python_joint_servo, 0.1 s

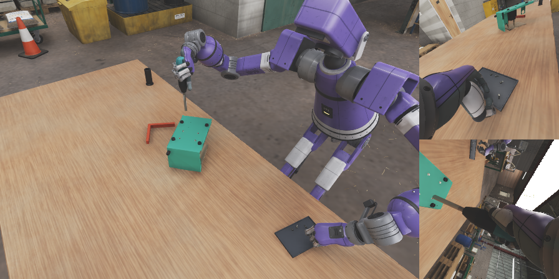R joints 57 60 13 106 94 -65 -97, 567 -362 355, 94 -6 -34, 6 100 0, 0, tips 64 96 79, 21 35 81, 5 31 73, -11 24 54. L joints 55 73 -39 98 106 -55 -35, 440 302 20, -21 -17 -96, -70 71 3, 6, tips 17 -32 106, 18 -62 108, 6 -43 74, -10 -40 66. Torso joints 363. Base. Camera 1009 461 845, -46 -61 -65, -79 61 0
right.servo_j([0.992, 1.042, 0.231, 1.854, 1.636, -1.131, -1.691])
right.gripper.move(0.000)
right.move_thumb(0.064, 0.096, 0.079)
right.move_index(0.021, 0.035, 0.081)
right.move_middle(0.005, 0.031, 0.073)
right.move_ring(-0.011, 0.024, 0.054)
left.servo_j([0.955, 1.267, -0.681, 1.707, 1.842, -0.958, -0.606])
left.gripper.move(0.006)
left.move_thumb(0.017, -0.032, 0.106)
left.move_index(0.018, -0.062, 0.108)
left.move_middle(0.006, -0.043, 0.074)
left.move_ring(-0.010, -0.040, 0.066)
torso.move(0.363)
base.move(0.000, 0.000, 0.000)

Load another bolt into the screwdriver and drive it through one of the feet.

right.servo_j([0.999, 1.046, 0.225, 1.852, 1.637, -1.134, -1.684])
right.move_thumb(0.064, 0.095, 0.080)
right.move_index(0.021, 0.034, 0.075)
right.move_middle(0.005, 0.031, 0.067)
right.move_ring(-0.011, 0.027, 0.051)
left.servo_j([0.905, 1.299, -0.704, 1.787, 1.779, -0.859, -0.482])
left.move_ring(-0.010, -0.040, 0.065)
